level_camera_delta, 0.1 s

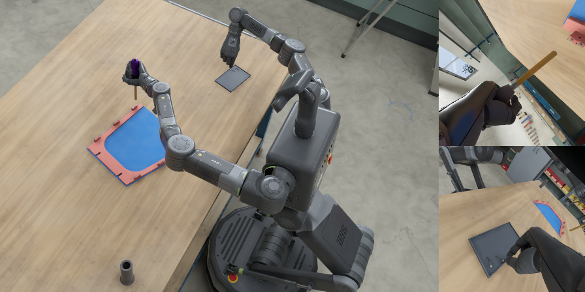R 244 1591 1623, -1 100 -1, -22 -1 -98, 0, tips 15 43 124, 16 53 125, 7 45 63, -10 43 56, -22 42 51. L -217 1436 1366, -98 9 18, -19 -15 -97, 0, tips 36 -63 103, 20 -35 71, 5 -34 71, -9 -30 67, -21 -29 65. Base. Camera 1631, 10 80 59, 99 -12 0

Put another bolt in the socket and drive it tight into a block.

R507508499500500500500t501511496i502489496m500500500r500500500l500500500 L500500500500500499500t499498499i501491486m500490488r499489487l499490482 B500500500
